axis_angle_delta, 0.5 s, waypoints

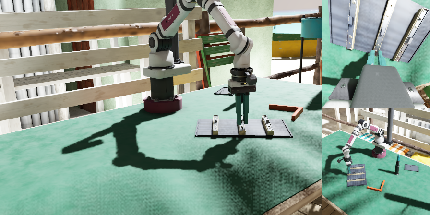R 465 -22 52, 0 4 -100, 56 83 3, 10. Camera 1165 -850 396, -78 56 -26, 60 80 -5

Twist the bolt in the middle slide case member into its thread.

position: 0.0 0.1 -0.5; rotation: -0.28 -0.01 0.96 7.5
